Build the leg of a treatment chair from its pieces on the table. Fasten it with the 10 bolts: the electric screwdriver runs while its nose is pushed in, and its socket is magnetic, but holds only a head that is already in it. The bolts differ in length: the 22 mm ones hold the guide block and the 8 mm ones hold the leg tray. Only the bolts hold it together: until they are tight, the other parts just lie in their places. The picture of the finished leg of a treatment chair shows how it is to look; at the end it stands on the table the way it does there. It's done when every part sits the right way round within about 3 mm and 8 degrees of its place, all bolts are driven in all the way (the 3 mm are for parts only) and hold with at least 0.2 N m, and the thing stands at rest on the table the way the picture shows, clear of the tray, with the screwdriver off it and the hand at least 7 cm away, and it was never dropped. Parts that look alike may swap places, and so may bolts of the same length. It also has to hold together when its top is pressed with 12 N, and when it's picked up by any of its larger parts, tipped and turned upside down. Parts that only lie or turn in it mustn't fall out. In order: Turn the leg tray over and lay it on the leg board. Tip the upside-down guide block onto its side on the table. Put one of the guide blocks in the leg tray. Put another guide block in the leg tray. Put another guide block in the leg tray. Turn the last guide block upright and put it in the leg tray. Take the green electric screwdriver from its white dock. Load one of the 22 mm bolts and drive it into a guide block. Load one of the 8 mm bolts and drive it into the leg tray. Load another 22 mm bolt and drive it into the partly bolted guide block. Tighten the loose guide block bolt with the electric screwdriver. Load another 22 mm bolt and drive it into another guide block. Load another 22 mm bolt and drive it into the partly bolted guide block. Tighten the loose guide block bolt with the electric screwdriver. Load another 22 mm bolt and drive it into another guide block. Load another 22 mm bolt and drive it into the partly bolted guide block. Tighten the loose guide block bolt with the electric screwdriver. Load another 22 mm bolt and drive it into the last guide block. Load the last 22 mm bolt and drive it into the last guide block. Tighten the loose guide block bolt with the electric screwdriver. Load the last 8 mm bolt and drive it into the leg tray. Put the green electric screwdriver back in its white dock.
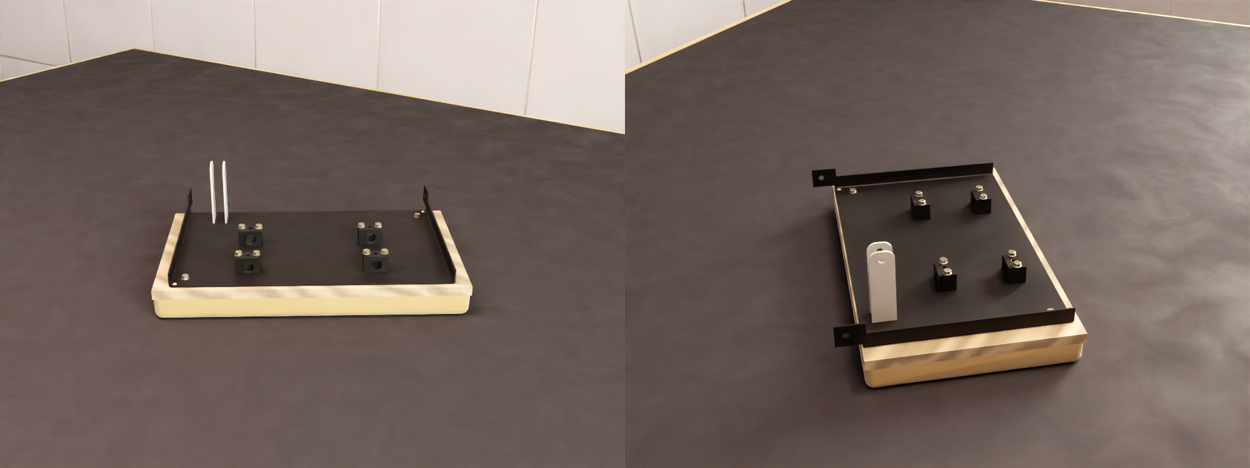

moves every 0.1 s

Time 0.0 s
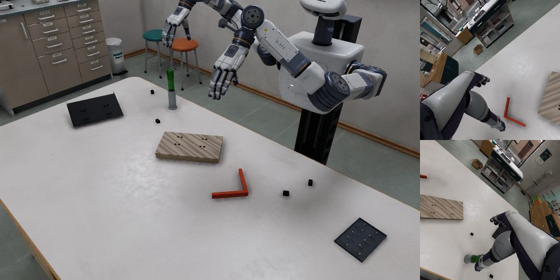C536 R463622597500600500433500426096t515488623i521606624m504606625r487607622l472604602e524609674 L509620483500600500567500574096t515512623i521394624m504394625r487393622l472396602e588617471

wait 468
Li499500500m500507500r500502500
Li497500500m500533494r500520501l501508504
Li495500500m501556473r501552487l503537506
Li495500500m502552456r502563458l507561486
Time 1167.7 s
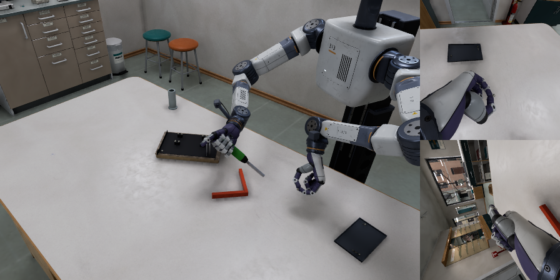C536 R508657459507453412433563461000t554600578i522534562m505529563r489530568l472541574e537656589 L570695443432571481439461569000t519460606i520448608m506455562r490457556l478458551e630621411

L495500504500510503500
L495500505500510503500
L495500505500511503500
L495501505500511503500
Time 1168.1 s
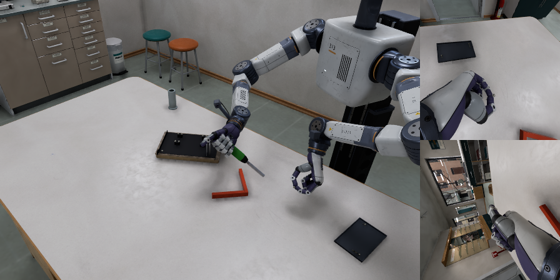C536 R508657459507453412433563461000t554600578i522534562m505529563r489530568l472541574e537656589 L568695445427568490451458577000t519460606i520448608m506455562r490457556l478458551e632621411

L496502504500510503500
L496502505500510503500
L496502505501510503500
L496503504501510503500
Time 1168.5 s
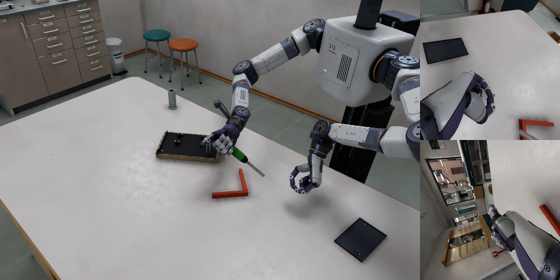C536 R508657459507453412433563461000t554600578i522534562m505529563r489530568l472541574e537656589 L566695447424565501463456582000t519460606i520448608m506455562r490457556l478458551e635621410

L496503504500510503500
L495503504500510503500
L495503504500510502500
L495504503501510502500
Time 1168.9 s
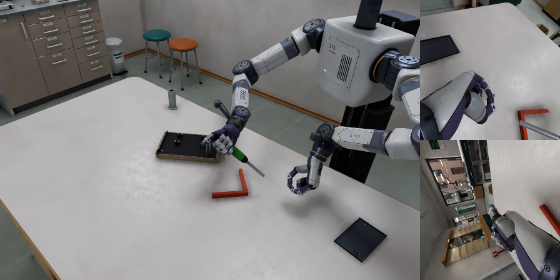C536 R508657459507453412433563461000t554600578i522534562m505529563r489530568l472541574e537656589 L564696449423563510475455586000t519460606i520448608m506455562r490457556l478458551e638621409

L495504504501511502500
L495504504500511502500
L496504504500510502500
L496504504501510502500
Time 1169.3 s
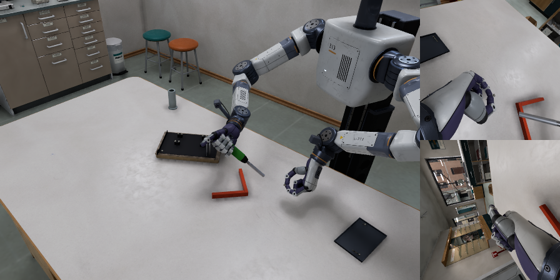C536 R508657459507453412433563461000t554600578i522534562m505529563r489530568l472541574e537656589 L562698451423561521488454588000t519460606i520448608m506455562r490457556l478458551e641621409

L495504504501510502500
L495504504501510502500
L495505504500510502500
L495505504500511502500
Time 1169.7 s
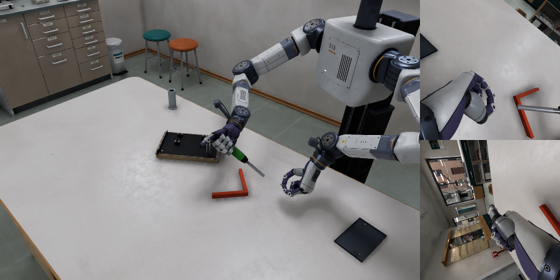C536 R508657459507453412433563461000t554600578i522534562m505529563r489530568l472541574e537656589 L560700453426558533503453588000t519460606i520448608m506455562r490457556l478458551e643621408

L495505504500511501500
L495504505501511501500
L494504505501512501500
L493505505500512501500
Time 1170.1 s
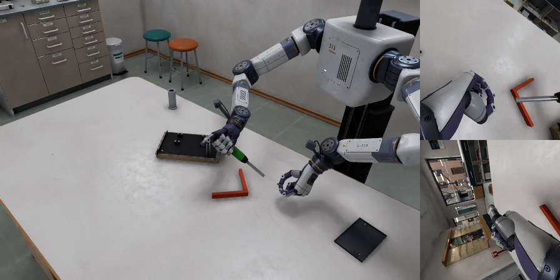C536 R508657459507453412433563461000t554600578i522534562m505529563r489530568l472541574e537656589 L558702455431557545518453586000t519460606i520448608m506455562r490457556l478458551e645620408

L493504505500512501500e496495500
L492503505500511501500
L491502506500511501500e488491501
L490501506499509501500
